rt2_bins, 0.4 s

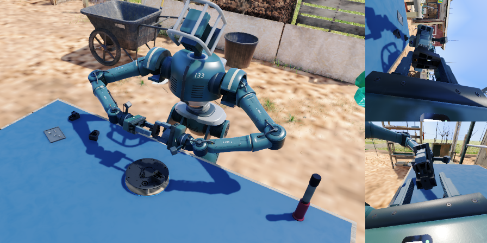R 399 -9 208, 0 100 0, 97 0 26, 59. L 396 10 220, 0 -100 1, -27 1 96, 56. Base. Camera 1257 552 980, -74 -36 -57, -48 87 7

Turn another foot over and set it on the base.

0 128 106 127 126 127 128 83 129 136 125 139 130 128 146 128 128 128
